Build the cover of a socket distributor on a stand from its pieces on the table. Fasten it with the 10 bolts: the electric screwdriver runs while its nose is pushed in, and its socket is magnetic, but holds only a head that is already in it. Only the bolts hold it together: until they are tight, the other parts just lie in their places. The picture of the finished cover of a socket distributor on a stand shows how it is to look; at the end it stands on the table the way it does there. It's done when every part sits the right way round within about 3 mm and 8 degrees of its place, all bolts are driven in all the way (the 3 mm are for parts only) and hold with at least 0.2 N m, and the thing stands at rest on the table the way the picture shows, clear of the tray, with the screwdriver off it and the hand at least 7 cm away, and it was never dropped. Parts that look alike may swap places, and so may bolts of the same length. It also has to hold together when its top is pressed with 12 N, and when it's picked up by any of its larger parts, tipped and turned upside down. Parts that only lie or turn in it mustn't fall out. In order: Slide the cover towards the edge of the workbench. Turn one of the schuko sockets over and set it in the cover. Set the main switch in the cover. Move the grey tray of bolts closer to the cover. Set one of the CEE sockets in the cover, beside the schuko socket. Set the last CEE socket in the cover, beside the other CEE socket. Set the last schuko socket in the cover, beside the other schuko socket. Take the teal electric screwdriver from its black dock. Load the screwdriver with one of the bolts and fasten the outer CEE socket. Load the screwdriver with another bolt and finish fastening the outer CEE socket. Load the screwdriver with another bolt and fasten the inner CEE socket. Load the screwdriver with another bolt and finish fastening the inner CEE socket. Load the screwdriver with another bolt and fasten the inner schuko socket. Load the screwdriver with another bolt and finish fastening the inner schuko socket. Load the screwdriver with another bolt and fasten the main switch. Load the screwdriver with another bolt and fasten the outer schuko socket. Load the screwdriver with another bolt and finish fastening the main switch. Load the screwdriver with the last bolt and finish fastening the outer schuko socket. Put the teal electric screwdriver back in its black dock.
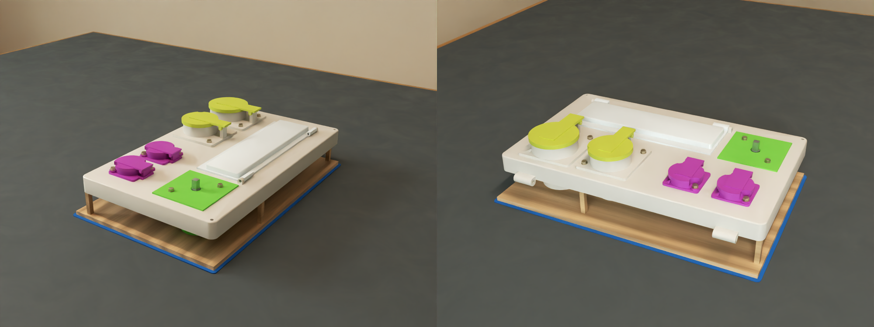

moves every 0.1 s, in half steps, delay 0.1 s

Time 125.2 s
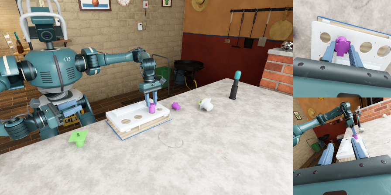C525 R425583407575492566566507425048e312593391 L505608449507599489417499444036e486558530

L497506503
L497506503502502501500
L498506499505502504500
L501508498510500508500
L501508496512500509500
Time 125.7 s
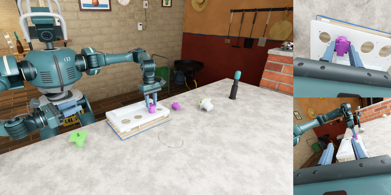C525 R425583407575492566566507425048e312593391 L505610449504600493417500444036e486558528

L502508494512500509500
L502506494510500508500
L501506496507500505500
L501510498
L501510498
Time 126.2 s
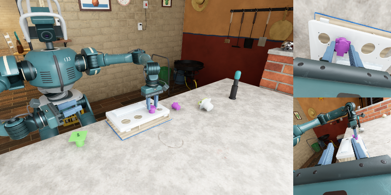C525 R425583407575492566566507425048e312593391 L506613449499600501417499444036e486558522

L501510498
L499510497
L498510499
L498512499
L499512497
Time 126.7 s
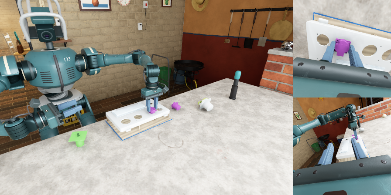C525 R425583407575492566566507425048e312593391 L506616449499600501417500444036e486560522

L499512497
L498508499
hold
hold
hold
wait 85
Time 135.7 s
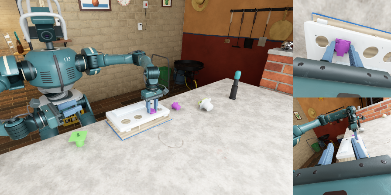C525 R425583407575492566566507425048e312593391 L506617449499600500417499444036e486560522

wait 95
L498502499500500500514
L498502499500500500510
hold
L500500500
R498500499 L500496500
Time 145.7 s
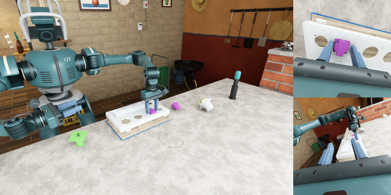C525 R425583407575492566566507425048e312593391 L505617448499600500417499444046e486560522

R490500494 L500484500
R476502484 L496468499500498500500
R461502474 L484454492500488500503
R447500465 L469450481500472500495
R434498455 L448468469500452500500e496478477
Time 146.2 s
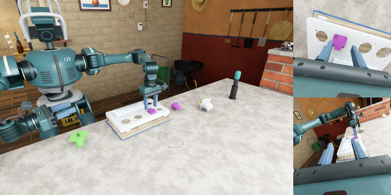C525 R416583401575492565566507425048e305592392 L502608446499600500423499436044e486557521

R428498448 L430490458500436500493
R435500451 L424500453500428500500
R445502459 L421504454500426500497
R460500471 L420502456500426500500
R473500481 L420500458500428500497e486488454
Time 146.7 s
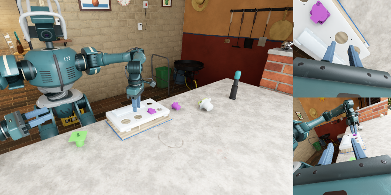C525 R400583390575492565566507425048e295590393 L481607435500600500480500402034e484554510

R487500490 L420502456499428502500
L421502454499426502496
L422502457500426500500
L420500456500426500497
L420498456500426500500e469484443
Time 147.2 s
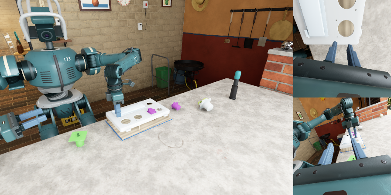C525 R398583388575492566566507425048e294590393 L458607424500600500548500412024e478552495

L421498454500428500500
L419500454500428500500
L419500454498426499497
L421500454498426499507
L422500457500430500500
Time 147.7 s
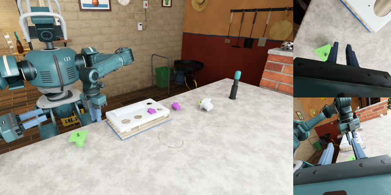C525 R398583389575492566566507425048e294590393 L435607412501600500593500464021e466549479

L430500460500436500500
L438500465500444500500
L454500474498458499500
L469500481498472499500
L484500492499484502500
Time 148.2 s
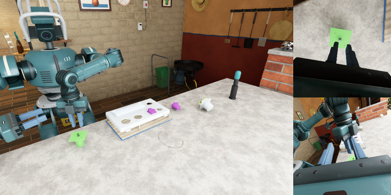C525 R398583389575492566566507425048e294590393 L419607404501600501599499510021e454548468

hold
L500500500
hold
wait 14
L500504500
L502514501e499498502
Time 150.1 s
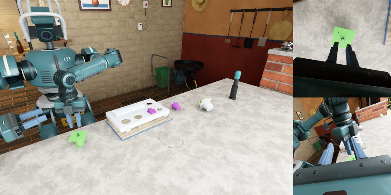C525 R398583388575492566566507425048e294590393 L419607403500600500599500512021e454548468

L501526503498502499500
L502534501
L502540501
L502536501
L500526500
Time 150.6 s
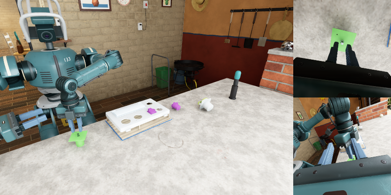C525 R398583388575492566566507425048e294590393 L419616404500600500599500511021e455551468

L502520501
L501518503
hold
hold
L500500500501500498479
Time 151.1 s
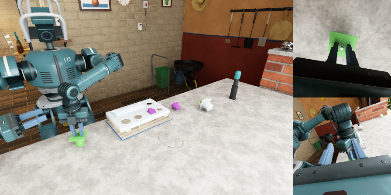C525 R398583388575492566566507425048e294590393 L419620404500600500599500511021e455553468

hold
hold
hold
hold
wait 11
L501498498
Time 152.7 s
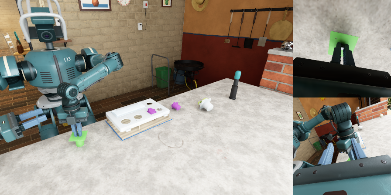C525 R398583389575492566566507425048e294590393 L419620404501600500599499511008e455553468

L501486498
L500468500
L503444503498504499500
L511432511500512500500
L533434530501532498500
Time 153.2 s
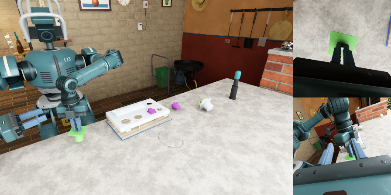C525 R398583388575492566566507425048e294590393 L421609405501600499600499507008e456548470

L555446551501552496500
L566454562501562496500
L571462566503566497500
L573468567504568495500
L574472569502568494500
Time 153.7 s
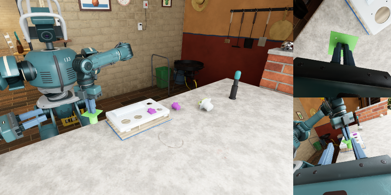C525 R398583388575492566566507425048e294590393 L439597421505600499587495451008e470543487

L574476569502568494500
L575482566502568494500e540500580
L575488566504568495500
L573494567504568495500
L571498566502570494500
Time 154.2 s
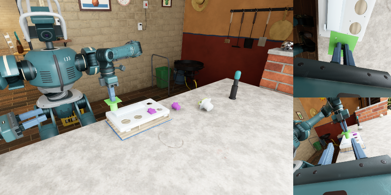C525 R398583388575492566566507425048e294590393 L461592439508600496539493408008e482545510

L568500567502570494500
L570504568502568494500
L571510566502568494500
L571516566502570494500
L571520566504570495500
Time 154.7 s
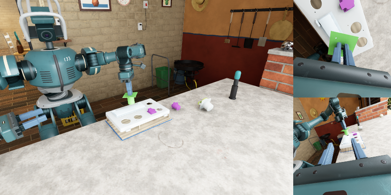C525 R398583388575492566566507425048e294590393 L481594457509599491473494404008e485553535

L570526564504568495500
L569530561502566494500
L563528554502560494500
L552526548502552494500
L538520534501538496500
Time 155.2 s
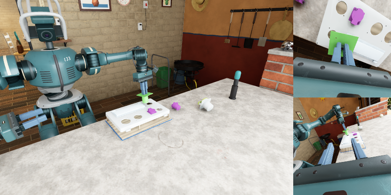C525 R398583388575492566566507425048e294590393 L498602472507599489424498435008e483560553

L525512523501524498500
L513504511501512498500
hold
hold
hold
L500500500
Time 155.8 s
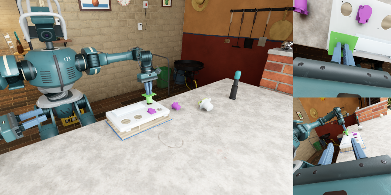C525 R398583388575492566566507425048e294590393 L502603475507599488417499444008e482561555

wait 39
L500502500499502502500
L501506503497502503500
L501508503497500503500
L499510502
L499510502
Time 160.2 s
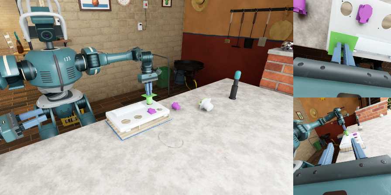C525 R398583389575492566566507425048e294590393 L502605476505599487417497445008e481561557

L497506503
L497504503502500501500
L500506500505500504500
L501506496508500507500
L502506494510500508500
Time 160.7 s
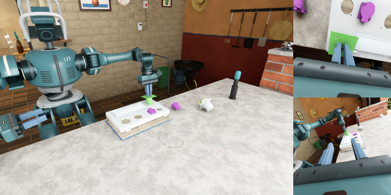C525 R398583389575492566566507425048e294590393 L502607476503599490417497445008e482561555

L502506494510500506500e508488475
L502506494510500506500
L502504494509500505500
L501508496
L501510498
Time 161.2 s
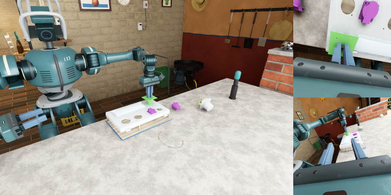C525 R398583388575492566566507425048e294589393 L503609474497600499417497444008e484560549

L500510500
L500510500
L500510500
L502512501
L502512501
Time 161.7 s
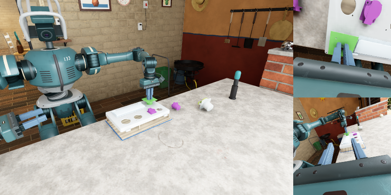C525 R398583388575492566566507425048e294589393 L503612475498600498417497445008e484560549

L502510501
L503510499
L503512499500500500500
L503512499
L502510501
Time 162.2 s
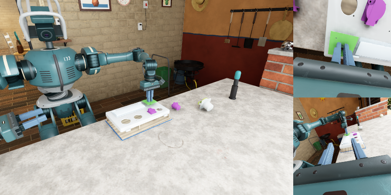C525 R398583389575492566566507425048e294589393 L503615474497600498417496445008e484561549

L502510501
L503512499
L503512499
L503510499
hold
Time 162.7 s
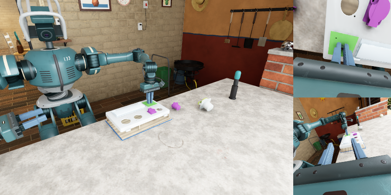C525 R398583389575492566566507425048e294589393 L503618474497600498417496445008e484562549

R500500500
hold
hold
hold
hold
hold
hold
hold
hold
hold
hold
hold
hold
hold
hold
hold
hold
hold
hold
hold
hold
hold
hold
hold
hold
hold
hold
hold
hold
hold
hold
hold
hold
hold
hold
hold
hold
hold
hold
hold
L502502501
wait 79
L502502501500500500514
L502502501500500500510
hold
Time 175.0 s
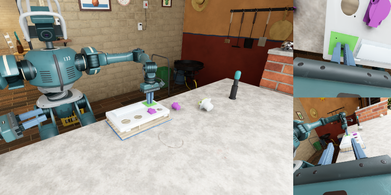C525 R398583388575492566566507425048e294589393 L503618474497600498417496445018e484562549

hold
R501502498500500500504
R498508489499504508500 L500492500
R495518474496510516514 L500480500
R493526458493516523500 L500466500
R492534443490522532528 L498460499
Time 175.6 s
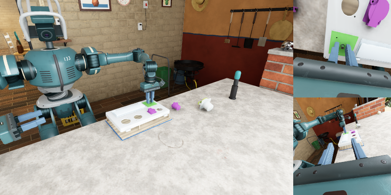C525 R397586385579499562561511422048e292587393 L503615475497600498417496445018e484561549

R491544428486528542500 L498464499
R488550414486532548533 L500472500
R484554408484534552500 L500486500
R482554407484534552528
R480552407484534552500 L500500500
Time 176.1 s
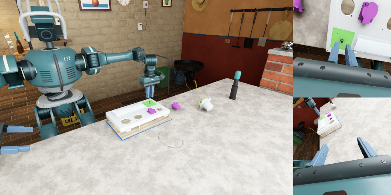C525 R393599363584542535530519406088e291576391 L503608474497600498417496445018e484560549

R479552406484534552516
R477550405482534551500
R477548405482534551500
R477542416486530548500
R480536430487526540500e559472491
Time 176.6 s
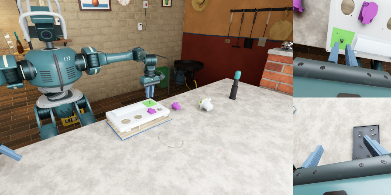C525 R387612337560580502490510401109e303567387 L503608474497600498417496445018e484560549

R486530447490520531500 Le500496500
R490522466492512521500e537490497
R496514483496506511500 Le498506499
R500502496e507494498
hold
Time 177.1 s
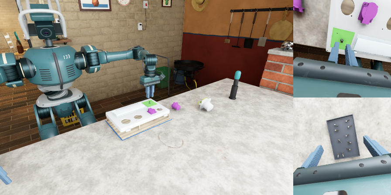C525 R384618326541591489476500403109e311565387 L503608475497600498417496445018e484559549

hold
hold
hold
hold
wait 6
R503504499
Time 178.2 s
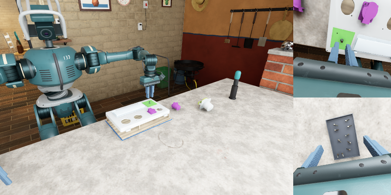C525 R384617326541591489476500403109e311564387 L503608474497600498417496445018e484559549

R505516498
R510528495500502500500
R517542496
R519544495
R515536495
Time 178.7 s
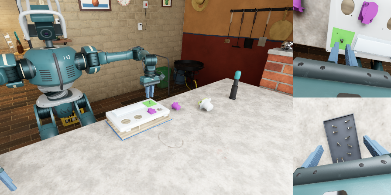C525 R387626325541591489475500403109e316568387 L503608474497600498417496445018e484559549

R512526496
R510522497
R507516498
R502508501
hold
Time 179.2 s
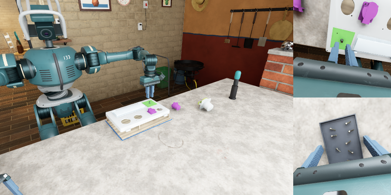C525 R390631324541591489475500403109e320571387 L503608474497600498417496445018e484559549

hold
R500500500500500500460
R500500500500500500460
R500500500500500500460
R500500500500500500460
R500500500500500500490
